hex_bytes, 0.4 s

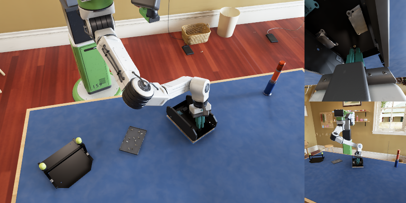R 241 1013 728, 10 96 -28, 95 0 32, 7. Base. Camera 1819, 0 75 66, 100 0 0

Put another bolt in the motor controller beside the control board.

70A77D4B18148508AAE88800800800
